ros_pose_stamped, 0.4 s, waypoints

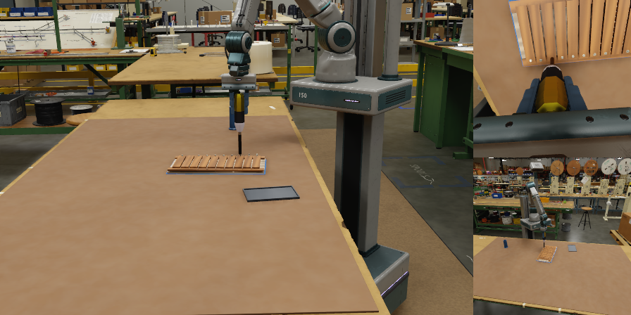R 453 -131 180, 0 -1 -100, 58 -81 0, 33. Base. Camera 1824 1027 547, -73 -62 -28, -65 76 -2
pose: {position: {x: 0.4531, y: -0.1314, z: 0.1799}, orientation: {x: 0.952, y: 0.306, z: -0.001, w: 0.002}}
gripper: {position: 0.0333}
base: {forward: 0.0000, left: 0.0000, turn_left: 0.000}

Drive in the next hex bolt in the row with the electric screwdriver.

pose: {position: {x: 0.4533, y: -0.1323, z: 0.1734}, orientation: {x: 0.952, y: 0.306, z: 0.001, w: 0.001}}
gripper: {position: 0.0233}
